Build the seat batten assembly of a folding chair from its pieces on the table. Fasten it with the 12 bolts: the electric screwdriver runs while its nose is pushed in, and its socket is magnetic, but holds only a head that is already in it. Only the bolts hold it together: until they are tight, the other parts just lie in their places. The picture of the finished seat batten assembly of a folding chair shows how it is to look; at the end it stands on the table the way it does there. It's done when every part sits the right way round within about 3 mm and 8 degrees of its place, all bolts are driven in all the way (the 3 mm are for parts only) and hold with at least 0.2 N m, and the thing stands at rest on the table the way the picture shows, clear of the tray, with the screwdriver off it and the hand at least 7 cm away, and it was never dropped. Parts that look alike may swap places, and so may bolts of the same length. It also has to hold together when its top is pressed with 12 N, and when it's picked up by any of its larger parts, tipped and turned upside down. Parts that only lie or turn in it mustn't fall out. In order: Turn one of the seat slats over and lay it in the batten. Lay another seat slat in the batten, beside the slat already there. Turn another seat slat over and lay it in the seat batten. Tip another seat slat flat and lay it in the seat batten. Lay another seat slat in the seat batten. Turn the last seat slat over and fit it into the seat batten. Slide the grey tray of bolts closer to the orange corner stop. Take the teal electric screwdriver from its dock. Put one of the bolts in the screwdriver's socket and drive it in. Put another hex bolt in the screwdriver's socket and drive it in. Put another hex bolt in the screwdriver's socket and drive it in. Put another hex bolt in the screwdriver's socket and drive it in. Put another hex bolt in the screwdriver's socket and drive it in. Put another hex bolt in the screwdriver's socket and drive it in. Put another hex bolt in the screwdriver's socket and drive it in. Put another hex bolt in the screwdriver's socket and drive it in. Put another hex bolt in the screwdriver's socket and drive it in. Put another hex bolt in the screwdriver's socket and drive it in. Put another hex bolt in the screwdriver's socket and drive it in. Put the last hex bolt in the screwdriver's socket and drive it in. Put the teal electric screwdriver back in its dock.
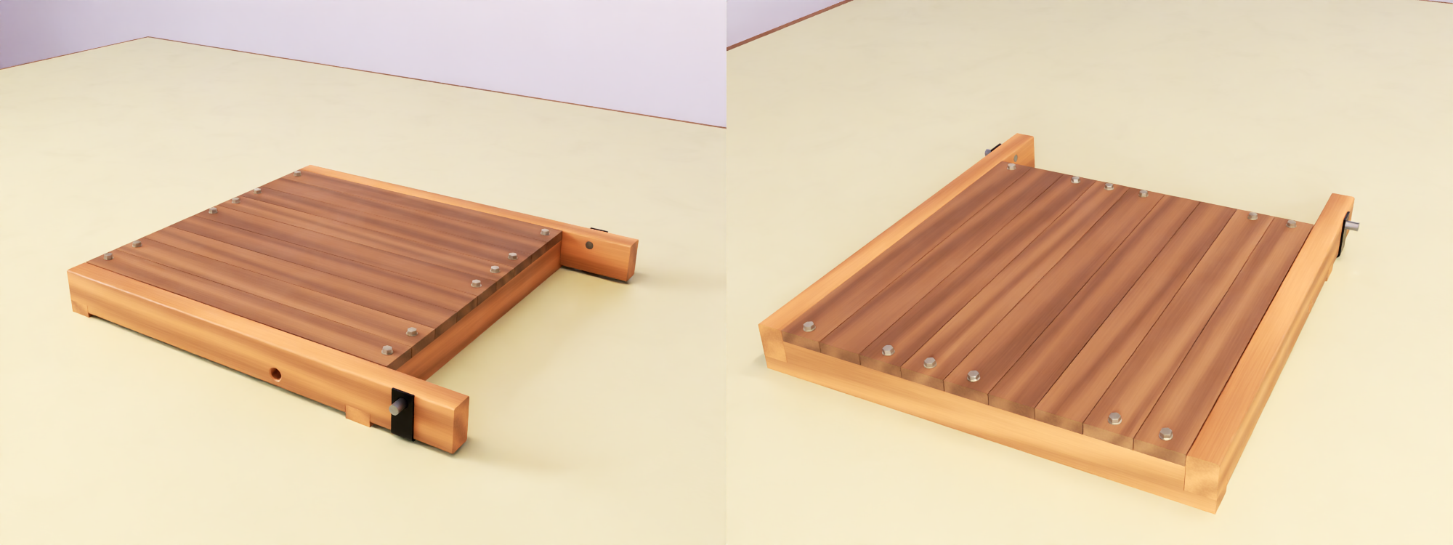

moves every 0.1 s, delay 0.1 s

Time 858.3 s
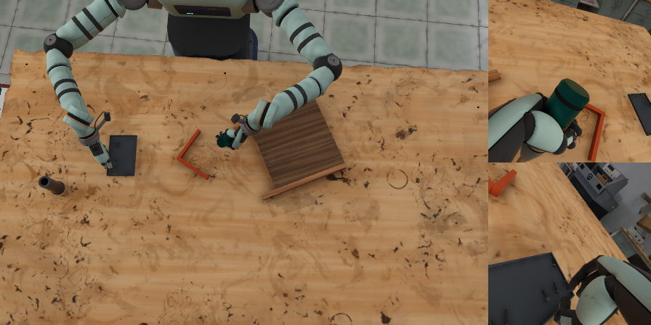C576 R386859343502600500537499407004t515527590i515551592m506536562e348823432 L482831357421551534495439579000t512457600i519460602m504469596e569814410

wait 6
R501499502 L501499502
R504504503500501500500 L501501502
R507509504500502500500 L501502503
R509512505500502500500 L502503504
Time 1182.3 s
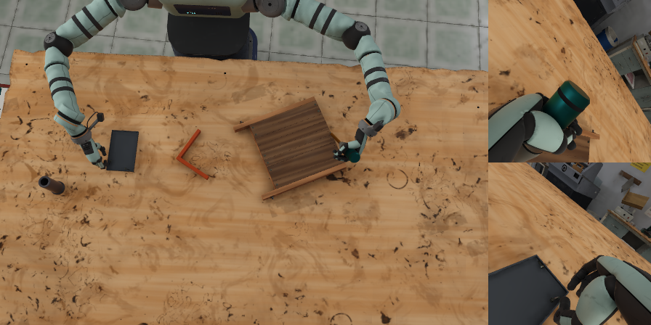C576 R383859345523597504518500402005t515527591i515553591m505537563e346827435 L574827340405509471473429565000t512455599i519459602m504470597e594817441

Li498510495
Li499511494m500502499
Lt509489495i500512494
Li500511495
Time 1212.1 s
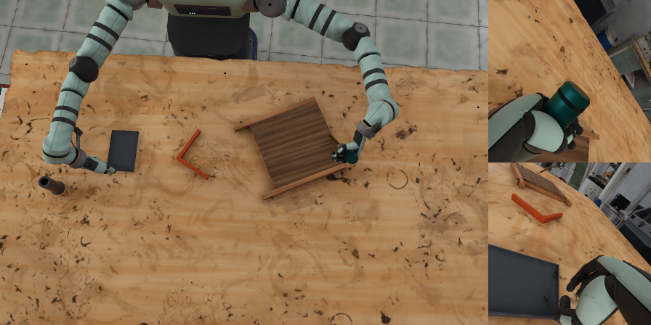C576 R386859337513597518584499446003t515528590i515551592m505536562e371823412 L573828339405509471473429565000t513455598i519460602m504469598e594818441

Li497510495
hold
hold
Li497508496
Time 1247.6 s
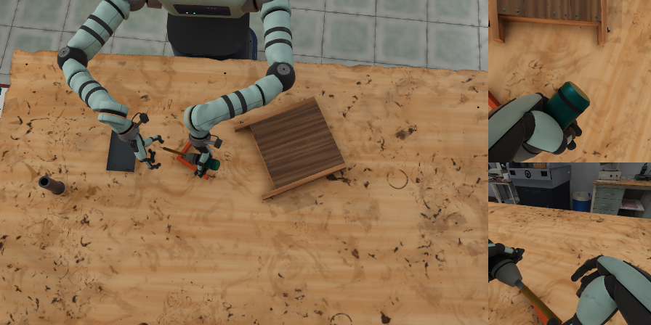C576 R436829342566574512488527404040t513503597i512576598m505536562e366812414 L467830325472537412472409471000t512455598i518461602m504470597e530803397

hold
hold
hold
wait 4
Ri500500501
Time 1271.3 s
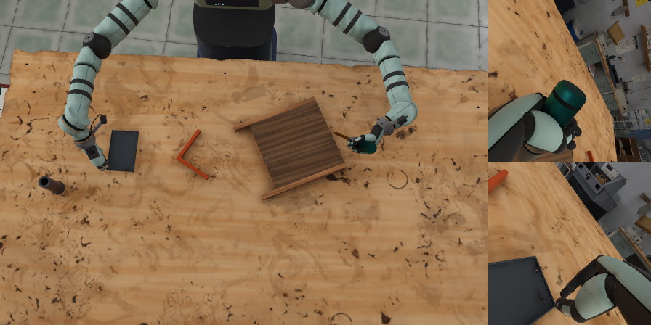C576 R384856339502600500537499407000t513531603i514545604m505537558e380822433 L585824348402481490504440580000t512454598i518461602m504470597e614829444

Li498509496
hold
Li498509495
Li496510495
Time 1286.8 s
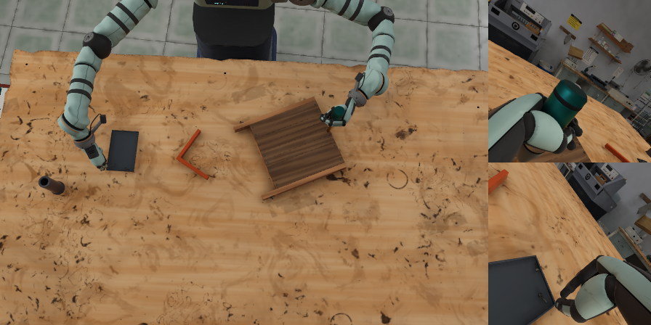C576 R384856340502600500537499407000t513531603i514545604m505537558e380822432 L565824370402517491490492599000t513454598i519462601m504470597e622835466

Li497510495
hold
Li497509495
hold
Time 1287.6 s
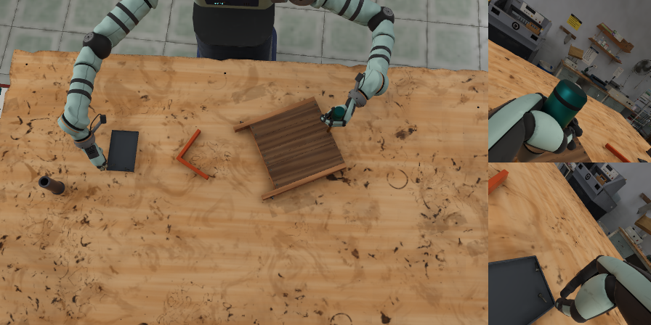C576 R384856340502600500537499407000t513531603i514545604m505537558e380822432 L565825370402517491490492599000t513454598i519462601m504470597e622835466

hold
hold
hold
hold
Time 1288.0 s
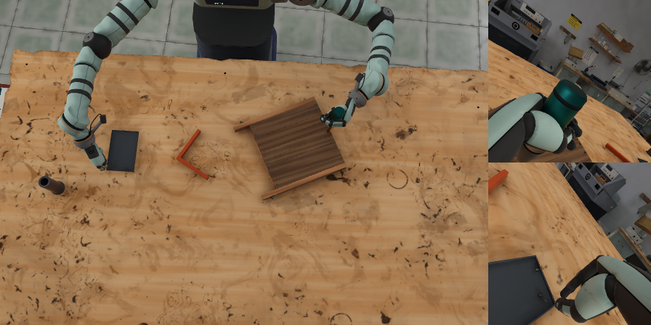C576 R384856340502600500537499407000t513531603i514545604m505537558e380822432 L565825370402517491490492599000t512454598i519462601m504470597e622835466

L500504501
hold
L501504501
hold
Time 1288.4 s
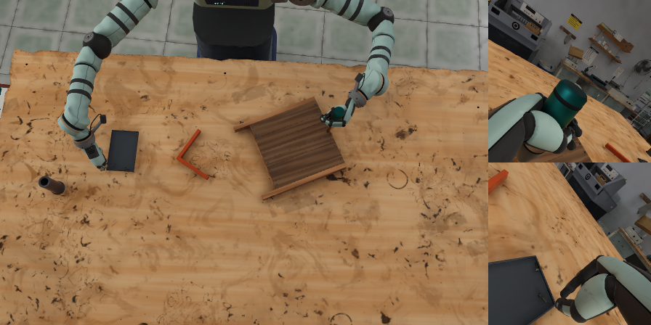C576 R384856340502600500537499407000t513531603i514545604m505537558e380822432 L565825370402517491490492599000t512454598i519462601m504470597e622835466

L501504500
hold
hold
hold
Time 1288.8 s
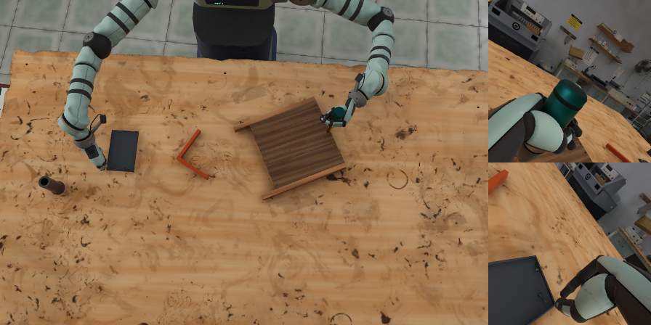C576 R384856340502600500537499407000t513531603i514545604m505537558e380822432 L565825370402517491489492599000t512454598i519462601m504470597e622835466

hold
hold
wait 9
Li498508496
hold
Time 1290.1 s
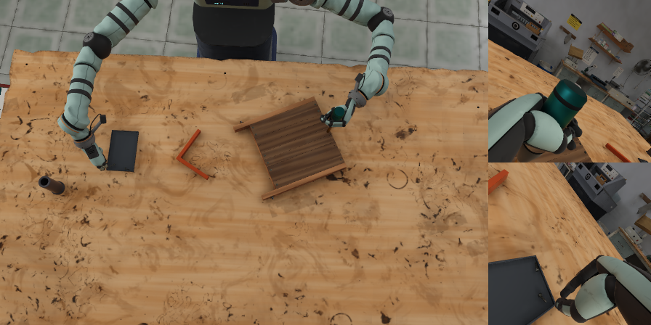C576 R384856340502600500537499407000t513531603i514545604m505537558e380822432 L565825370402517491490492599000t512454598i519462601m504470597e622835466

hold
Li500507497
Lt505490495i500506497
Li498508496
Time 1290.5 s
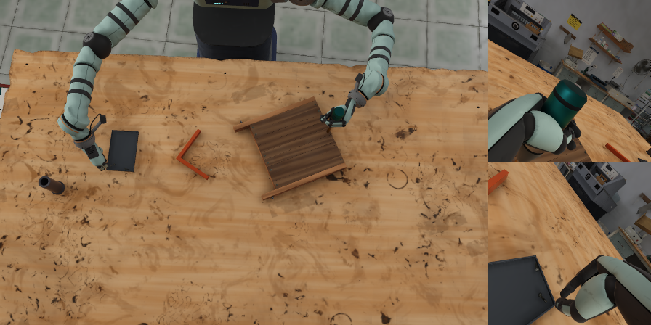C576 R384856340502600500537499407000t513531603i514545604m505537558e380822432 L565825370402517491490492599000t513454598i519462601m504470597e622835466

Lt503491496i496510495
hold
Li496510494
Li497509495
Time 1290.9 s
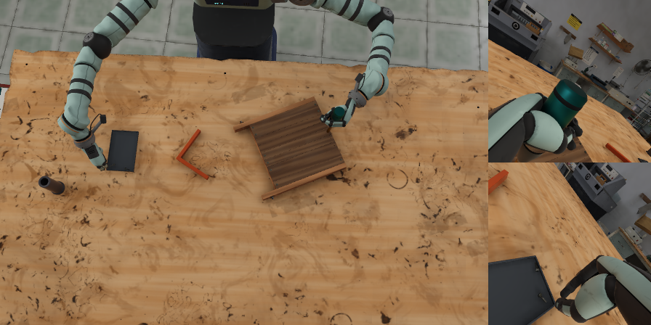C576 R384856340502600500537499407000t513531603i514545604m505537558e380822432 L565825370402517491490492599000t512454598i518462601m504470597e622835466

hold
Lt504490495i498508496
hold
hold
Li498508496
hold
hold
Li497509495
Lt503491496
hold
Li498508496
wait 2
Li499507497
Lt505490495
Li500506497
Li501505498
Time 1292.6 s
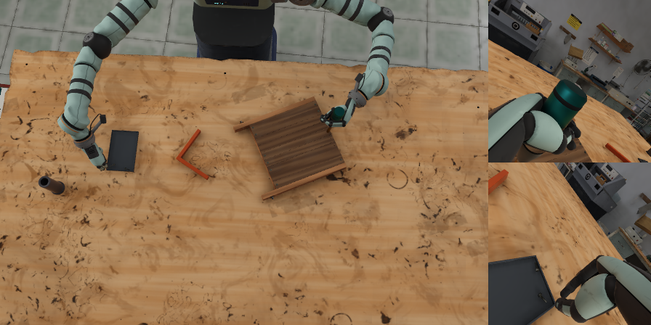C576 R384856340502600500537499407000t513531603i514545604m505537558e380822432 L565825370402517491490492599000t511455598i516461601m504470597e622835466

Li500506497
Li498508496
hold
Li497509496
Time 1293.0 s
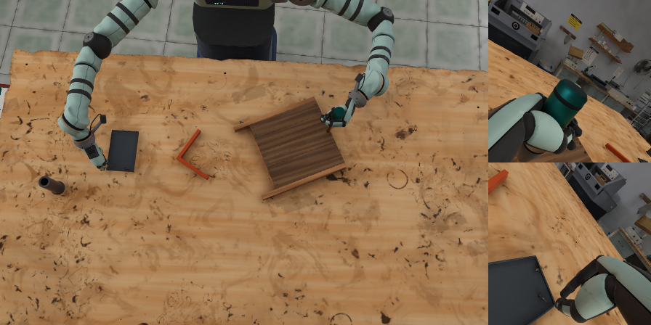C576 R384856340502600500537499407000t513531603i514545604m505537558e380822432 L565825370402517491490492599000t513454598i520462601m504470597e622835466

Lt502491496i496509495
hold
hold
Li498508496
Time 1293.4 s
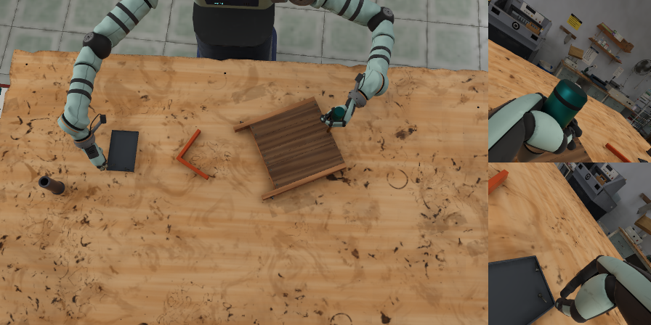C576 R384856340502600500537499407000t513531603i514545604m505537558e380822432 L565825370402517491490492599000t512454598i518462601m504470597e622835466

hold
Li498507497
Li499507497
Lt504490495
Li498508496
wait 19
Li499507496
hold
Li499507497
Li500506498
R501500501i500502500m500500501 L501502501
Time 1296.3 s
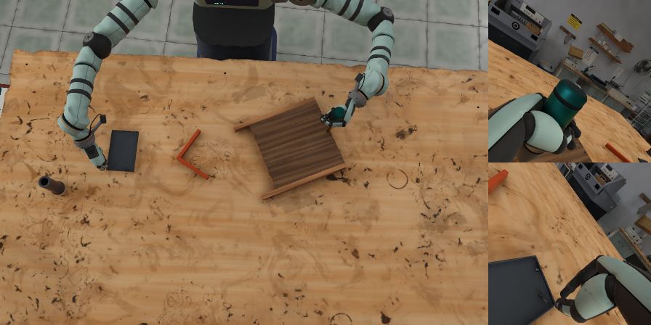C576 R384856340502600500537499407000t513531603i514545604m505537558e380822432 L565825370402517491490492599000t511454598i517462601m504470597e622835466

R502501501498499499500t500497501i499505501m500500502 L501500501t506490495
R503501502497499499500t500496501i499507501m500499503 L500497501t504491496i498508496
R502502503496500498500t500496501m500500503 L500496501i497509495
R503504504495500497500 L500497501i498508495
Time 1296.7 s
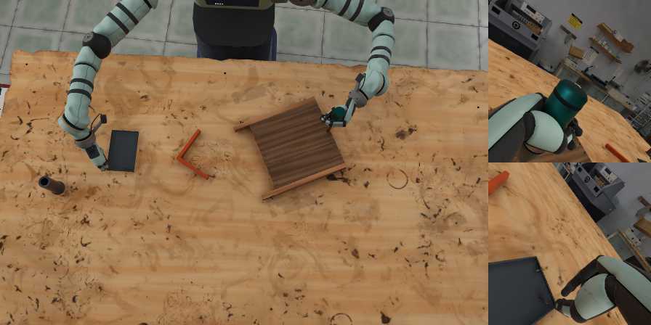C576 R385857340503600497537496407003t513528604i513550605m505536561e378824435 L565824370402517491490491599000t512454598i518461602m504470597e622835466

R503505504494500497500 Li499507496
R503505504494500498500 Lt505490495i499506497
R503505504494499498500 Li500505498
R503504504494499497500
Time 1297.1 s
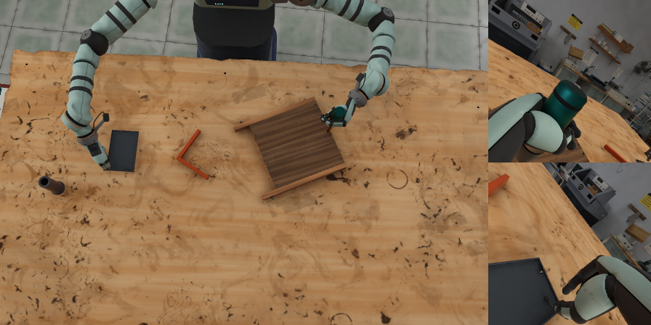C576 R386859341507599488537486408005t513526604i513552605m505537562e375828440 L565824370402516491490491599000t511454598i517462601m504470597e622835466

R502503504495500497500 Li500506498
R501502503497500498500 Li499507497
R501502502498500499500 Lt504491496
Li497508496
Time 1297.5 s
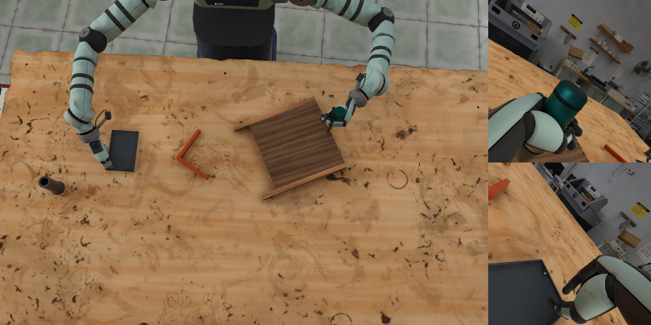C576 R387861341510598481537479410005t513526604i513552605m505537562e373831443 L565824370402516491490491599000t514454598i520462601m504470597e622835466

Li496508495
Li497508496
Li499507497
hold
hold
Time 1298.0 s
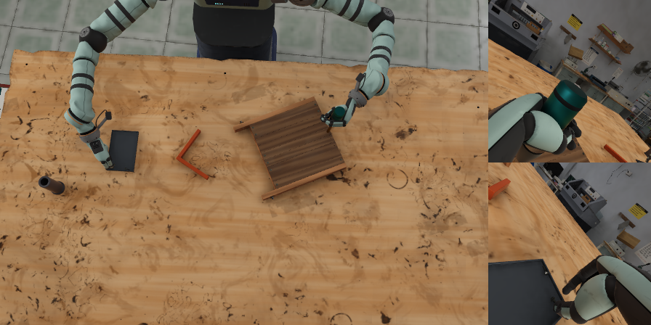C576 R387861341510598481537478410005t513526604i513552605m505537562e373831443 L565824370402516491490491599000t512455598i518461602m504470597e622835466

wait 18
Lm499502499
hold
hold
Lt505490495m500501500
hold
hold
Lm500502499
hold
hold
Lt505491496
hold
hold
hold
hold
Lm500503498
hold
hold
hold
hold
hold
hold
R500500501501500501500
R499503501504500502500
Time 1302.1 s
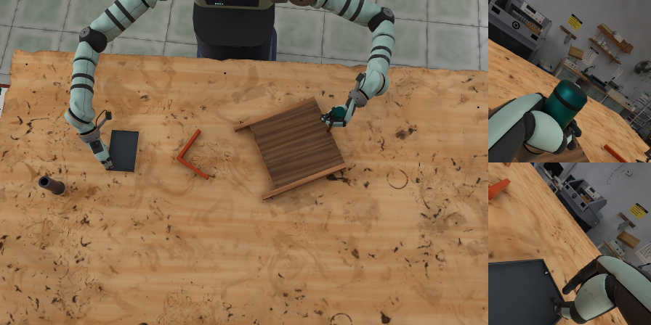C576 R387861341510598482537479409005t513526604i513552605m505537562e373831443 L565824370402516491490491599000t512454598i518461602m504470597e622835466

R499504502506500502500
R500504502505500502500
R500504502
R500503502501500501500
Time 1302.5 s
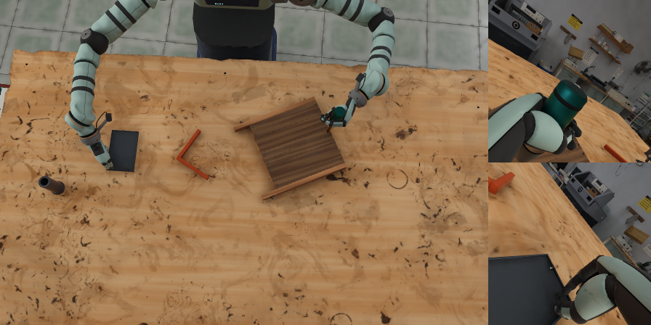C576 R386864342507599488537486408005t513526604i513552605m505537562e375830441 L565824370402516491490491599000t512454598i518461602m504470597e622835466

R501501502
R501501501
hold
Rt500503500i500496500
Rt500504500i500495500
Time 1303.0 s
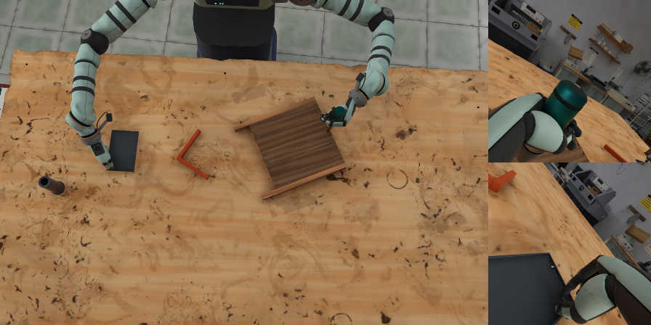C576 R386864342507599489538487408003t512528604i513550606m505537562e375830440 L565824370402516491490491599000t512454598i518461602m504470597e622835466

Ri500495500
Rt500504500i501494500
Rt500504500i501495499
Rt500504500i501495499
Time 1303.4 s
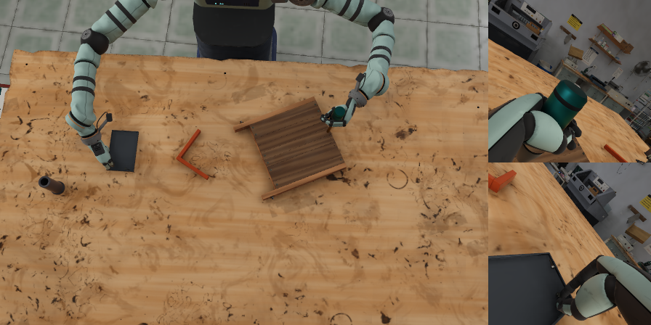C576 R386864342507599489538487408000t513532604i514545606m505537562e375830440 L565824370402516491490491599000t512454598i518461602m504470597e622835466

Rt500504500
Rt500504500
Rt500502499i500498499m500500499
Rm500500498
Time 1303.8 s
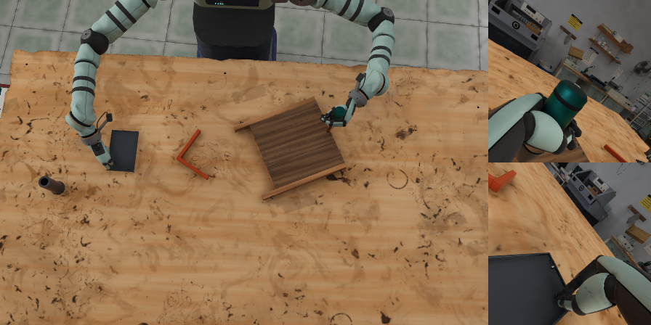C576 R386864342507599489538487408000t512535604i514542605m505537562e375830440 L565824370402516491490491599000t512454598i518461602m504470597e622835466

R501500502t500502499i500496499m500500497
R502500504i500497499
R502500506m500500498
R502500507
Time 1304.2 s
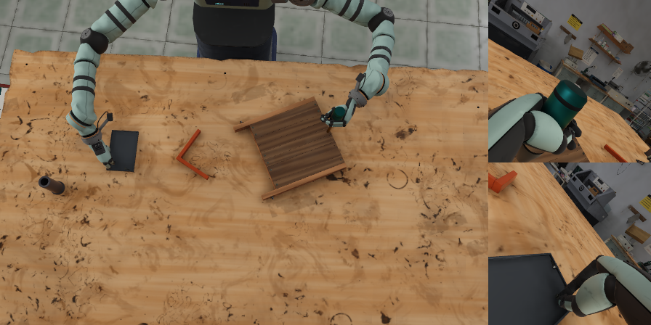C576 R387864343507599488537487408000t512535604i514540605m505537559e374830442 L565824370402516491490491599000t512454598i518461602m504470597e622835466

R503500508500498500500t501505499i500497499
R504500511500495500500t501503500i500501500
R505499513500492499500m500500501
R506500515500490499500m500500502
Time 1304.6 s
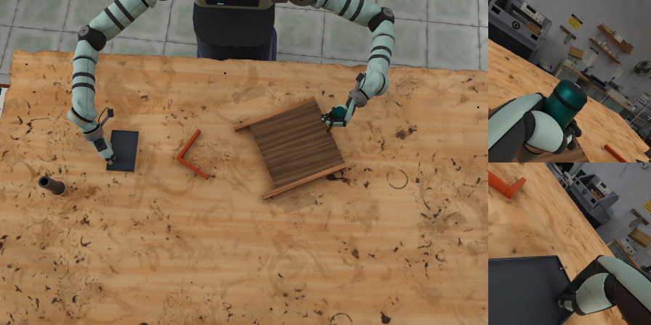C576 R389864347508599489544487411000t512535605i514541605m505537559e372831445 L565824370402516491490491599000t512454598i518461602m504470597e622835466

R506500516500488500500t502506499i501496499
R505500517500488500500t501502500i500501501m500500501 Lt506491496
R505500517501488500500t501506499i500496499m500500499
R505500516501488500500e497499503
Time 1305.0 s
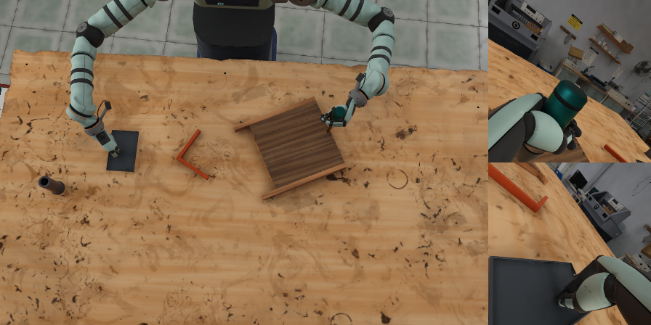C576 R391864354509599490559487420000t512536605i514542605m505537560e370831448 L565824370402516491490491599000t512454598i518461602m504470597e622835466

R505500515500488500500m500500498 Le500498499
R504500513500490499500i501494498
R503500510500493499500t502504498i501495498
R502500505501496500500t502499499i500500499m500500501
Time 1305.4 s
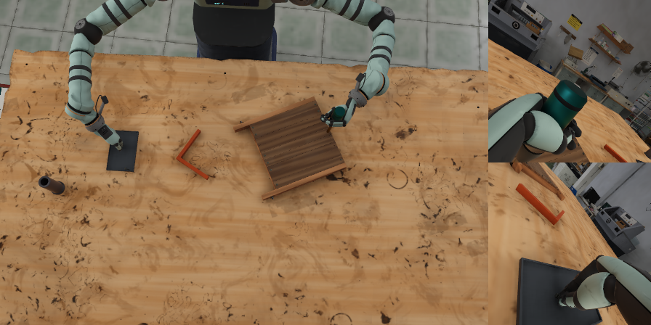C576 R393864359511599491570486429000t511537605i514541605m505537558e368831450 L565824370402516491490491599000t512454598i518461602m504470597e622834466

Rt502493500i499508501m500500503
Rt501491500i498514502m500500504
Rt501491500i498515501
Rt501491500i499513500
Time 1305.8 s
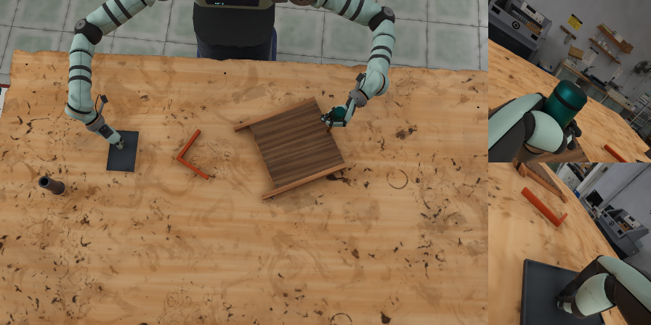C576 R393864359511599492570487430000t512531604i513550607m505537562e369831450 L565824370402516491490491599000t512454598i518461602m504470597e622834466

Rt501492500i500504498
Rt500492501i500500499
R500497502i500498500
R500493502
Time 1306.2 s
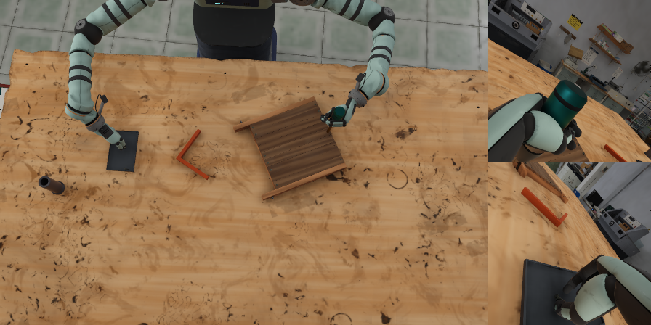C576 R393864359511599492570487430008t513524604i513554605m505537562e368830450 L565824370402516491490491599000t512454598i518461602m504470597e622834466

R500488500499501500500i500499500
R500485498499504500500t500502500
R501487496500508500500t500504500
R502492492500513500500
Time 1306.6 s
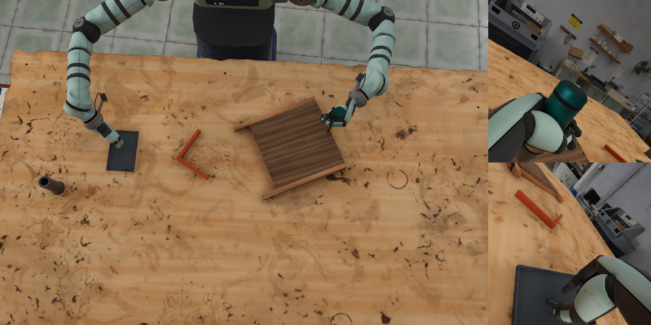C576 R393859358510599491566487426008t513524605i513553606m505537562e368828450 L565824370402516491490491599000t512454598i518461602m504470597e622834466

R502495489500517500500
R502497488500518500500
R501497488500518500500
R501495488499518500500
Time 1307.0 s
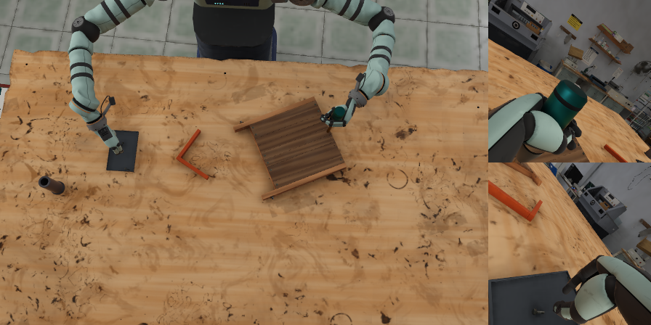C576 R394858353508599490544487411006t513526605i513553606m505537562e368826449 L565824370402516491490491599000t512454598i518461602m504470597e622834466

R501496488499518500500
R502497488500518500500
R502497489500518500500
R502496489499518500500
